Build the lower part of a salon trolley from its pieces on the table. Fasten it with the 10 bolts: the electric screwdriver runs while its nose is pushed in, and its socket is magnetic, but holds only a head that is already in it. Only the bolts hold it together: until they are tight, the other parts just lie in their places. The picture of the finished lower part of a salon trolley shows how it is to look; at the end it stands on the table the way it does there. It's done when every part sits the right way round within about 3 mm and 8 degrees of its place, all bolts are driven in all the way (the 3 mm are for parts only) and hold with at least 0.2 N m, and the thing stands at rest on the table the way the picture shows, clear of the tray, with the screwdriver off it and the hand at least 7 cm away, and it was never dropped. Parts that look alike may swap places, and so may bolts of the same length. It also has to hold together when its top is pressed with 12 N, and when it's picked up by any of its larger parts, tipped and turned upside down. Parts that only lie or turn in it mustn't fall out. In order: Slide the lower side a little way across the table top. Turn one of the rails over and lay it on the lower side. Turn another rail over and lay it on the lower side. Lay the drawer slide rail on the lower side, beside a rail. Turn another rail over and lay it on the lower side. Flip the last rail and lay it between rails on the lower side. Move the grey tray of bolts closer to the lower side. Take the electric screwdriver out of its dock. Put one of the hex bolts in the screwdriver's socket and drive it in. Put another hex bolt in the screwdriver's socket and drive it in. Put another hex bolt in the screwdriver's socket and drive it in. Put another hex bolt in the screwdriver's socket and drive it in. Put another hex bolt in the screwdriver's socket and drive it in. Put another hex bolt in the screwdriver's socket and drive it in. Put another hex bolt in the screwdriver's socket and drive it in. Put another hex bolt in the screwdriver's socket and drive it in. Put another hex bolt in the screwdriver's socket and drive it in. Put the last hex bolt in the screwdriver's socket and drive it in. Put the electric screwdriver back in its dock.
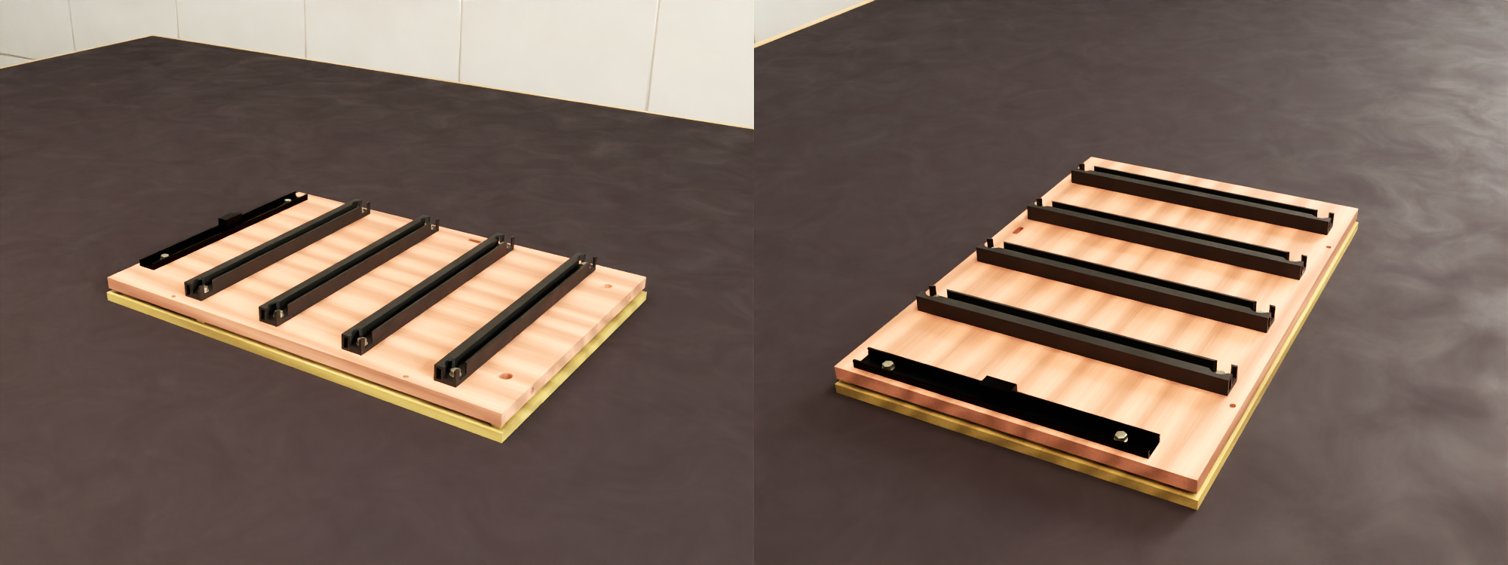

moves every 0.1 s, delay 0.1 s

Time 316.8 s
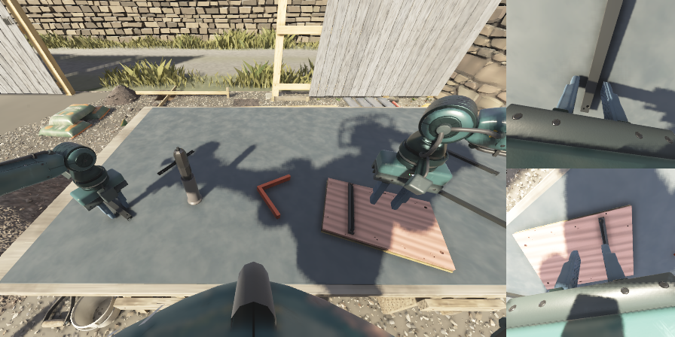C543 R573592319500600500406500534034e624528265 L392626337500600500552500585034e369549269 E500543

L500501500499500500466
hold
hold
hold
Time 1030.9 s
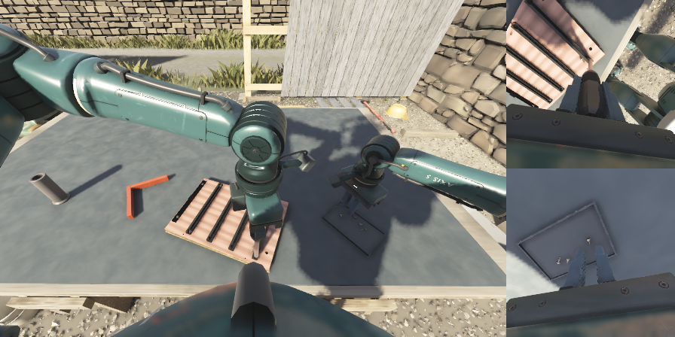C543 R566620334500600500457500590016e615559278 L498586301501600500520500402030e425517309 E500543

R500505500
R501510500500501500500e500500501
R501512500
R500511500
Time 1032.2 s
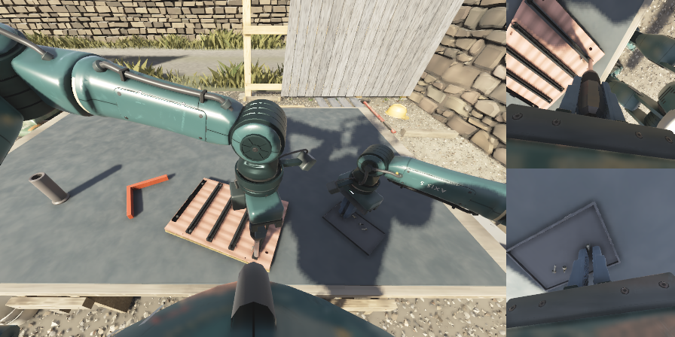C543 R567626335500600500458500591003e615560278 L498586301501600500520500402030e425517309 E500543

hold
hold
hold
hold
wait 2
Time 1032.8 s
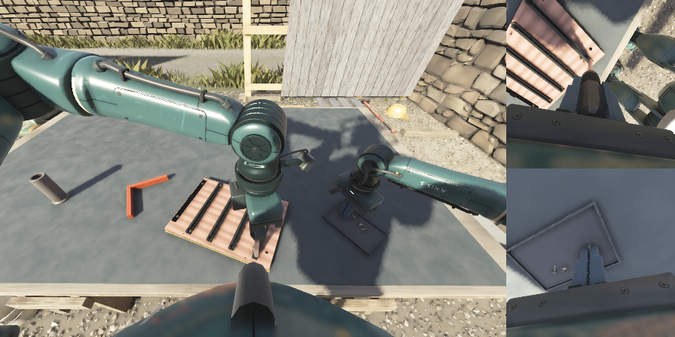C543 R567626335500600500458500591001e615560278 L498586301501600500520500402030e425517309 E500543

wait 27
R500500500
R500496500
R498491500500500501500 L500500500
R494484500499501502500 L500502500
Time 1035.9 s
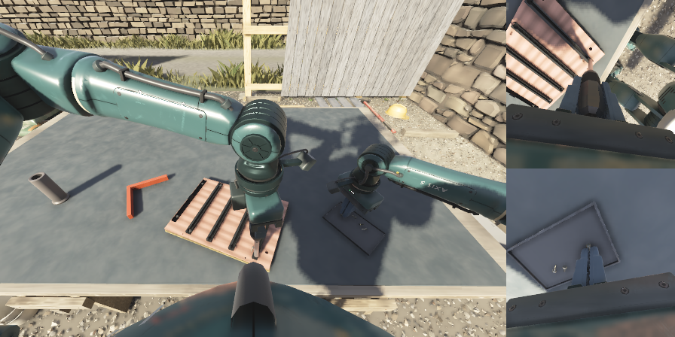C543 R566624334499600500458500591001e615560278 L498586301501600500520500402030e425517309 E500543

R485482499498502504500 L500504500
R474484498497503508500 L500504500
R462488497497504512500 L500505499e502499501
R453492497496506515500 L500506499
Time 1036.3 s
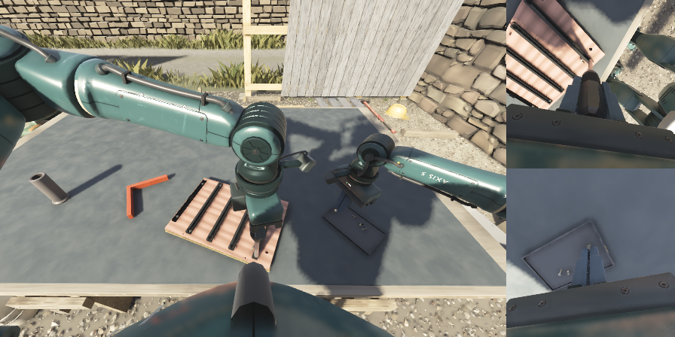C543 R559618334491600497461499592001e614559280 L498587301501600500520500402030e425517309 E500543

R447495496495506517500
R444496496495507518500
R444495497495507519500
R445494498495507518500 L499504499
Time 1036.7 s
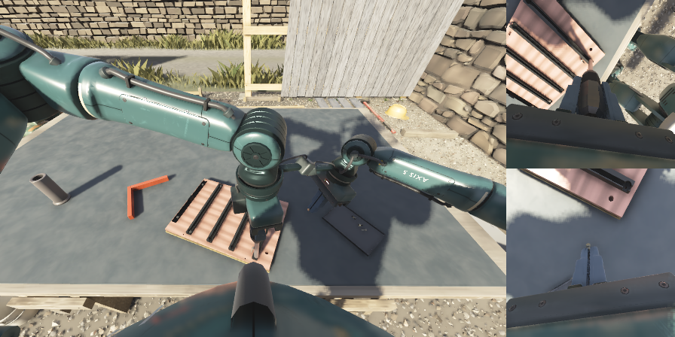C543 R536617332468594493471497596001e609564284 L499588301500600500520500402030e425517309 E500543

R445494498495506518500
R445494498495506518500
R447496497495506518500
R453498497496506516500
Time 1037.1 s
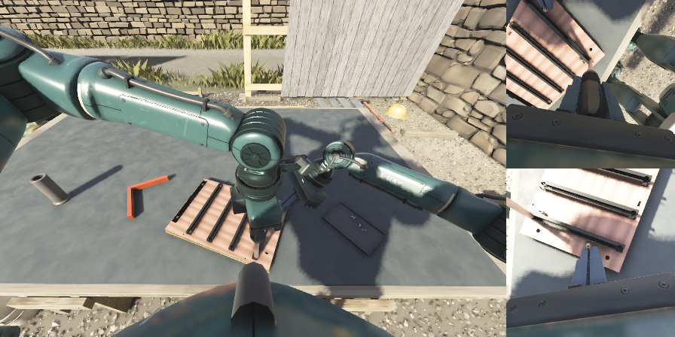C543 R511614331441580490481499598001e600572288 L498588301501600501520500402030e425518309 E500543

R463503498497505513500 L500504499
R474510499498504509500
R485515499498502505500
R494517500
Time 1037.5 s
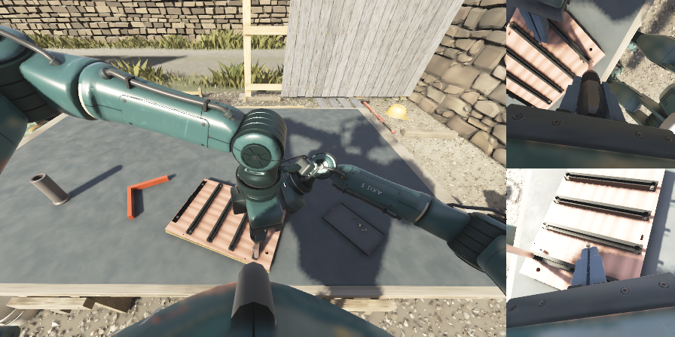C543 R499618331430571490487501599001e595579288 L498589301500600501520501402030e425518309 E500543

R499514500
R500511500
R500507500
R500505500 L500504500
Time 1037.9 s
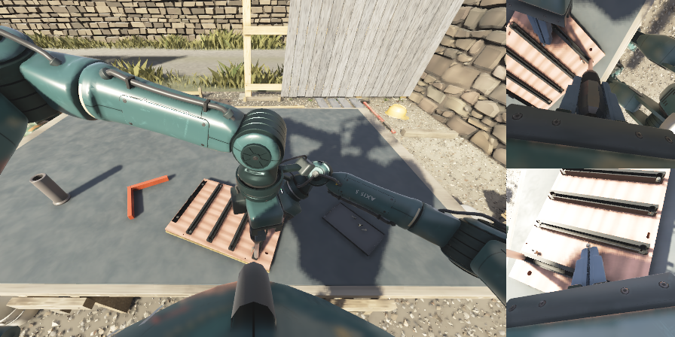C543 R498621331430570490487500599001e594581287 L498589301500600501520501402030e425518309 E500543

hold
hold
L500504499
hold
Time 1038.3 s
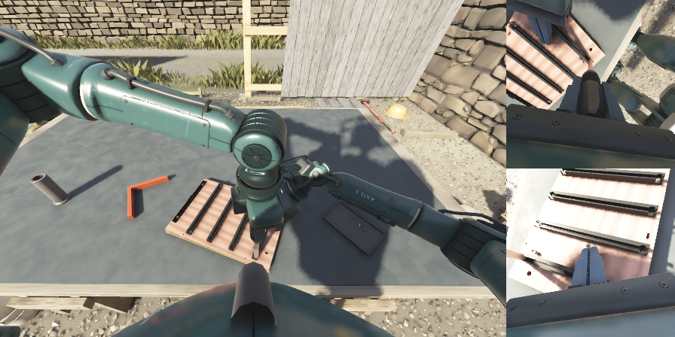C543 R498621331429570490487500599001e594581287 L499589301500600501520501402030e425518309 E500543

hold
hold
hold
L500504500
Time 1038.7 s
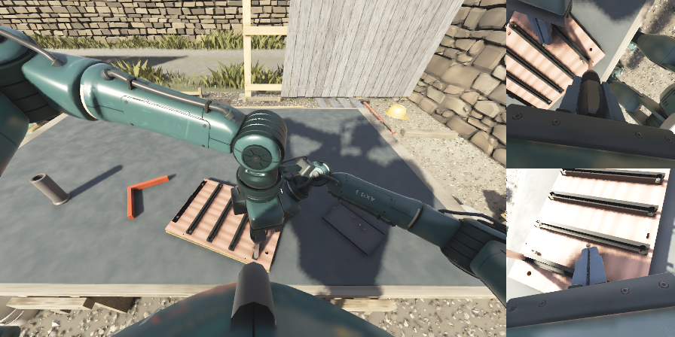C543 R498621331429570490487500599001e594581287 L499589301500600501520501402030e425518309 E500543

hold
hold
hold
L500504500
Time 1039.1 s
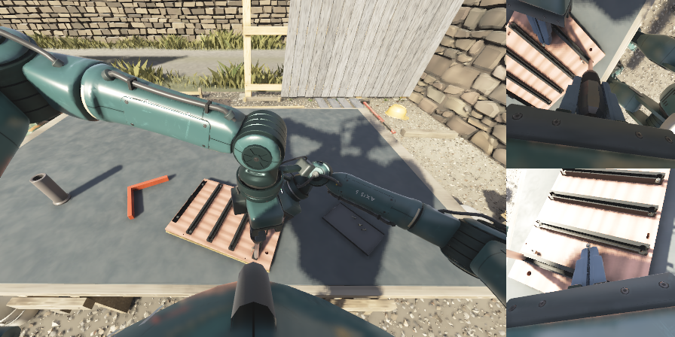C543 R498621331429570490487500599001e594581287 L499589301500600501520501402030e425518310 E500543

hold
hold
hold
hold
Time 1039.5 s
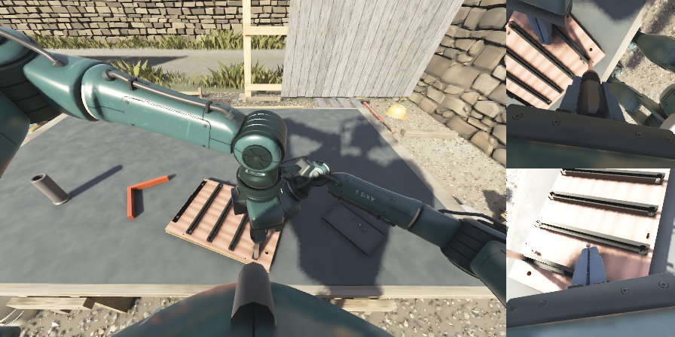C543 R498621331429570490487500599001e594581287 L499589301500600500521500402030e425518310 E500543

hold
hold
hold
hold
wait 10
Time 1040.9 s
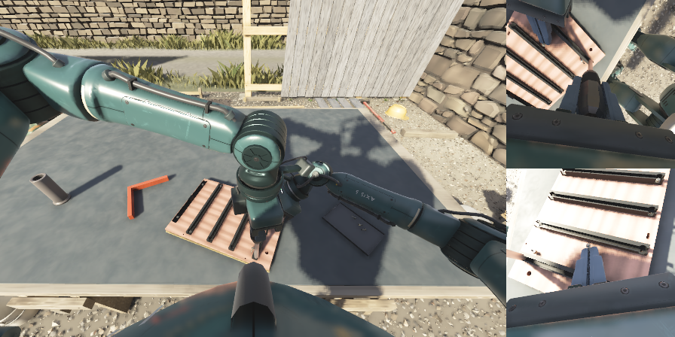C543 R498621331429570490487500599001e594581287 L499589301500600500520500402030e425518310 E500543

hold
hold
hold
hold
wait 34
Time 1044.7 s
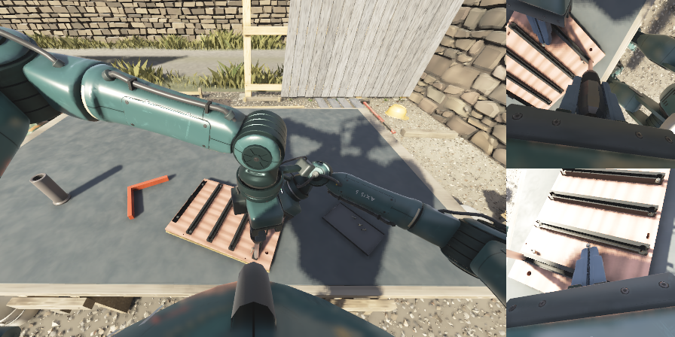C543 R498621331429570490487500599001e594581287 L499589301500600500520500402030e425518310 E500543

hold
hold
hold
hold
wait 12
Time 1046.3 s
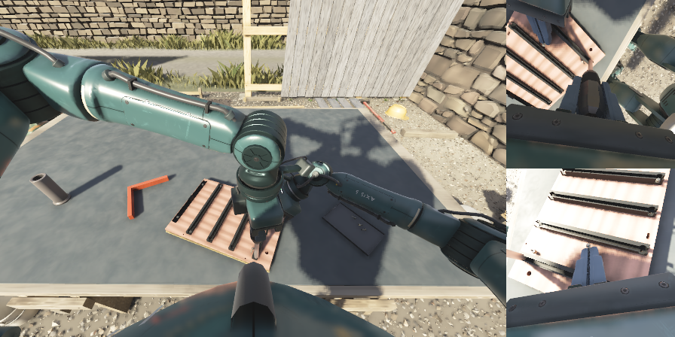C543 R498621331429570490487500599001e594581287 L499589301500600500520500402030e425518310 E500543

hold
hold
hold
hold
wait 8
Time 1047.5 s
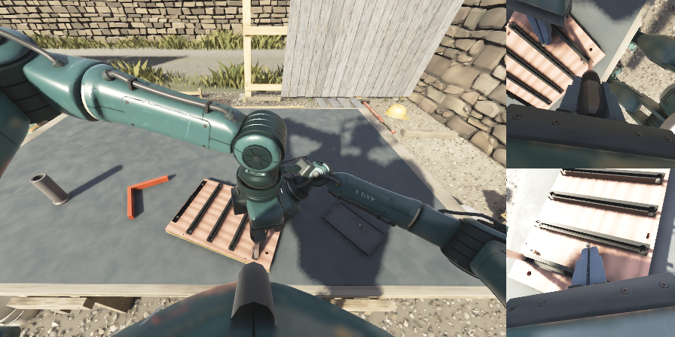C543 R498621331429570490487500599001e594581287 L499589301500600500520500402030e425518310 E500543

hold
hold
hold
hold
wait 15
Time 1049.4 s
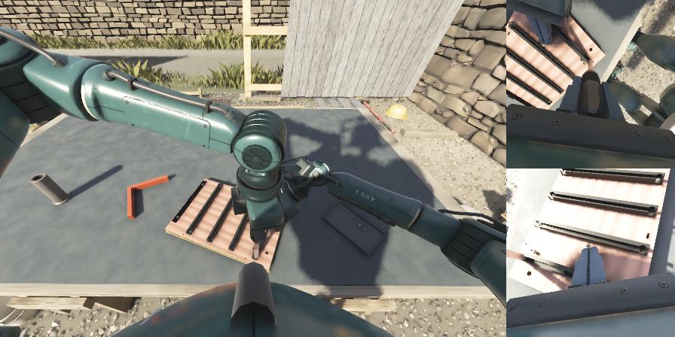C543 R498621331429570490487500599001e594581287 L499589301500600500520500402030e425518310 E500543

hold
hold
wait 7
L500501499
L500497499
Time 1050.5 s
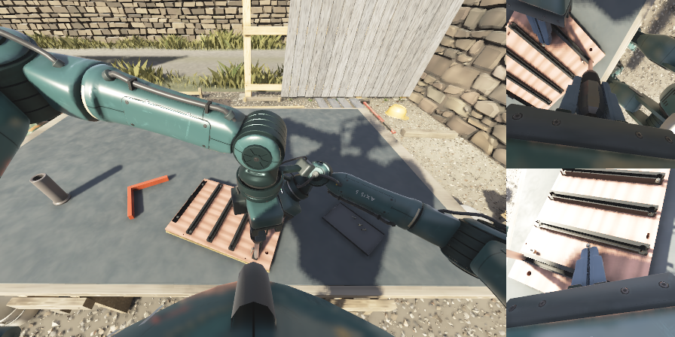C543 R498621331429570490487500599001e594581287 L499589301500600500520500402030e425518310 E500543

L499492499
L499484501
L499474505
R501503500 L499470511
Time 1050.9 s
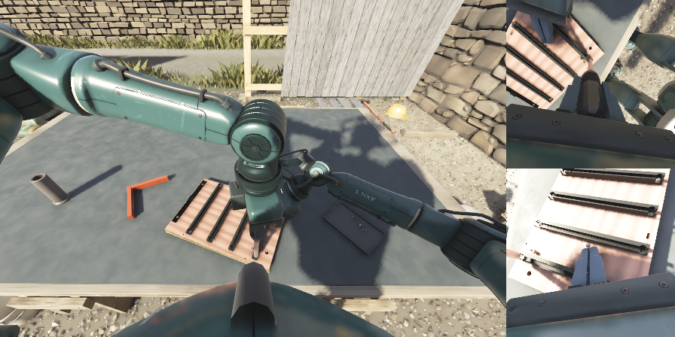C543 R498621331429570490487500599001e594581287 L498584301501600500520500402030e424516309 E500543

R501500500 L498469516
R500494499500501500500 L498469520
R500485498500502503500 L498470523e498488494
R498478497501504509500 L499471524
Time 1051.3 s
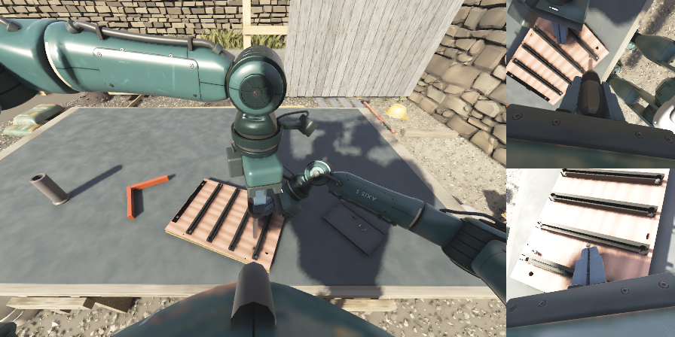C543 R499618330428569491488500599001e595580287 L497570309501600499520499402030e422511306 E500543

R497475495500506515500 L498472525
R496474493500509521500 L498473525
R494474491500511526500 L498475524
R494476491500511527500 L498480521
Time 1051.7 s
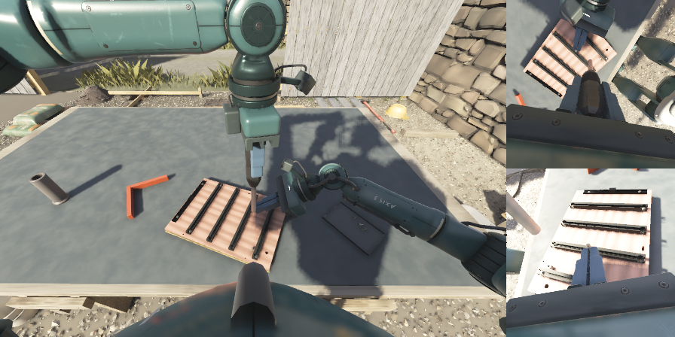C543 R497609328414551499498498600001e600582281 L497560318501600499520499402030e422508305 E500543

R496478492500511525500 L498489516
R498482494500509520500 L499499510
R499488495500506514500 L500507505
R499493498500503508500 L500509502
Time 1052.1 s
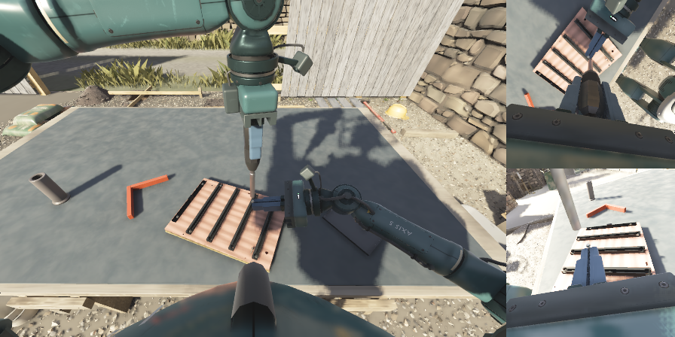C543 R496600325403520513513500599001e603591266 L496557324500600500520499402030e423508305 E500543

R499497499 L500507501
L500504500
R500500499500500500500
R500500500
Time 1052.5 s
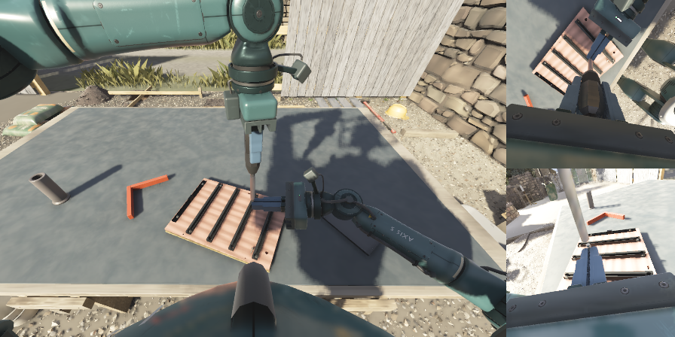C543 R496599325403517514514501599001e603592265 L496559324500600500520499402030e423509306 E500543

hold
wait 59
L500500500
L500502501
L500503502
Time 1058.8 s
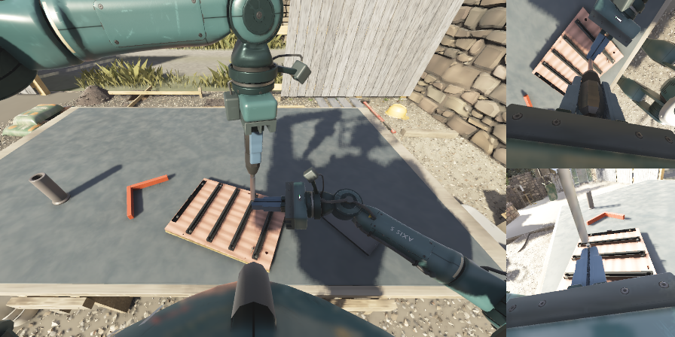C543 R496599325403517514515501599001e603592265 L496560325500600500520499402030e423510306 E500543

L500503501
L500503500501496500500e500497499
L500502500501490500500
L500501500500485500500
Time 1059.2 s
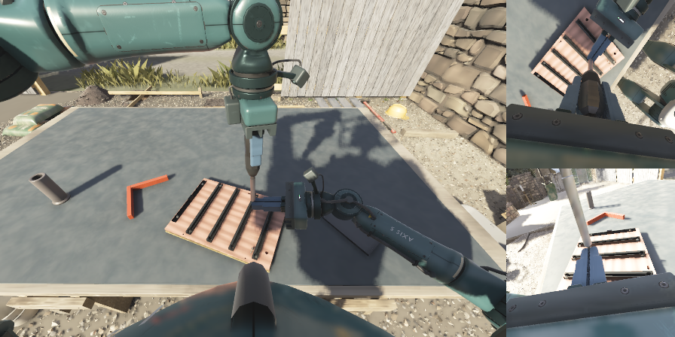C543 R496599325403517514515501599001e603592265 L496561325500600500524500403030e423510306 E500543

L499501501500483500500
L500500500500491500500
L500500500500505500500
L500500499500516500500
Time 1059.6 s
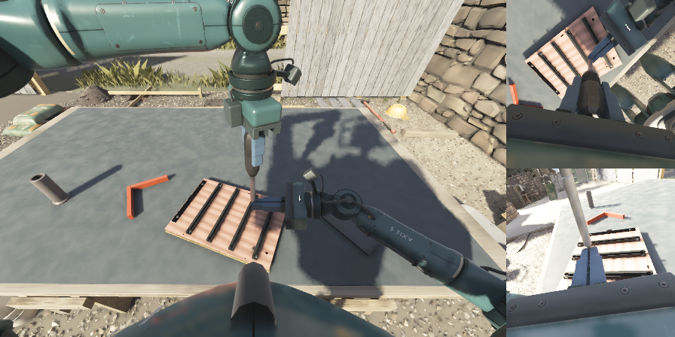C543 R496600325403518514515501599001e603592265 L496561325501600500539500408030e423509306 E500543

L500500500500519500500e500502501
L500500500500519500500
L500500499500519500500
L500500499501519500500
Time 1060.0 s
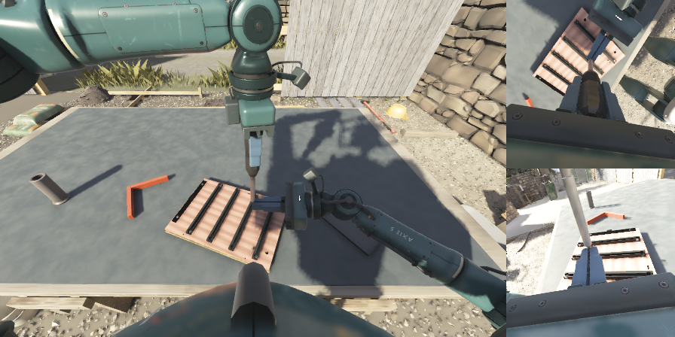C543 R496600325403518514515501599001e603592265 L496562325500600500509500400030e423511306 E500543

L500500499500519500500
L500500500500519500500
L500500500500520500500
L500499500500520500500e500501500
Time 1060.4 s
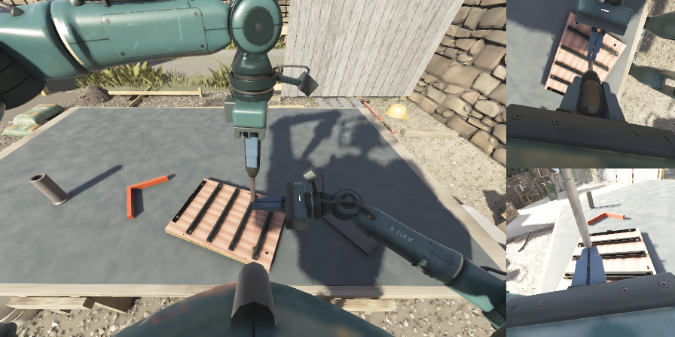C543 R496599325403517514515501599001e603592265 L496562325500600500485500401030e423512307 E500543

L500499500500519500500
L500499499500519500500
L500499499500519500500
L500499500500519500500
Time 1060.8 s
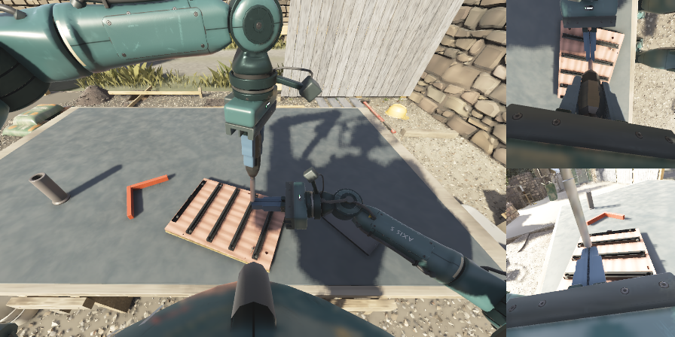C543 R496599325403517514515501599001e603592265 L496562325500600500455500411030e423514308 E500543

L500499500500519500500
L500499500500519500500
L500499499500519500500e500501500
L500500500
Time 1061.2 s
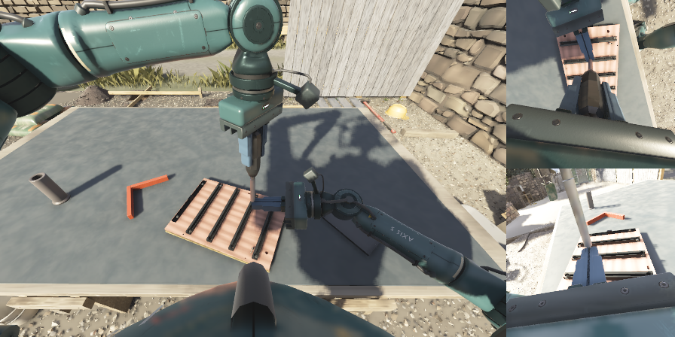C543 R496599325403517514515501599001e603592265 L496562325500600499435500424030e423515308 E500543

L500500500500497500500
L500500500500491500500
L500500500500494500500
L500500500500498500500
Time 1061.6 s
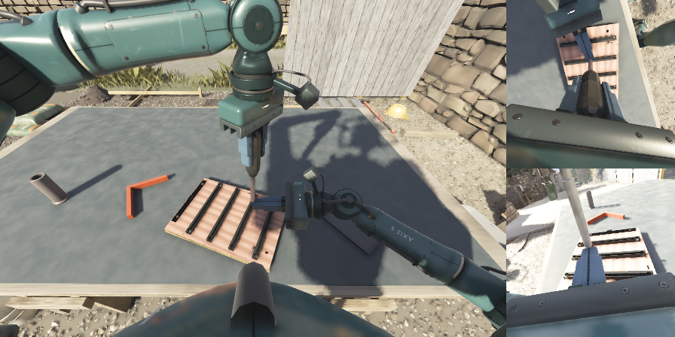C543 R496599325403517514515501599001e603591265 L496562325500600499435500424030e423515308 E500543

hold
hold
hold
hold
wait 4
